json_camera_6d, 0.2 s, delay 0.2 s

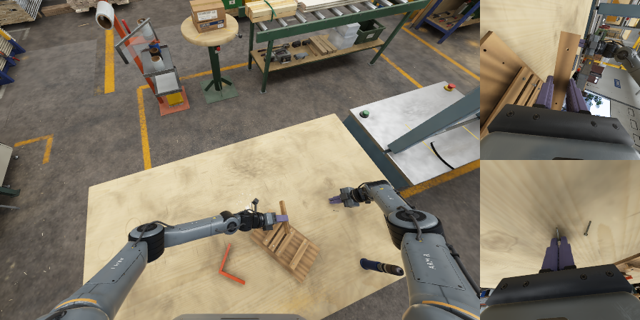R 521 230 901, -42 40 81, 0 90 -44, 6. L 208 283 774, 91 10 41, 41 -43 -81, 28. Base. Head 0 64. Camera 930, 0 -44 -90
{"right": {"position": [0.521, 0.230, 0.901], "rotation": [0.905, 0.192, 0.379, -0.005, 0.896, -0.443], "gripper": 0.006}, "left": {"position": [0.208, 0.283, 0.774], "rotation": [-0.093, -0.898, 0.430, 0.410, -0.428, -0.805], "gripper": 0.028}, "base": [0.000, 0.000, 0.000], "head": [0.002, 1.118]}

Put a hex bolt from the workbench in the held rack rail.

{"right": {"position": [0.492, 0.216, 0.863], "rotation": [0.893, 0.195, 0.407, 0.010, 0.893, -0.449], "gripper": 0.000}, "left": {"position": [0.209, 0.283, 0.774], "rotation": [-0.093, -0.898, 0.430, 0.410, -0.428, -0.806], "gripper": 0.000}, "base": [0.000, 0.000, 0.000], "head": [0.004, 1.118]}
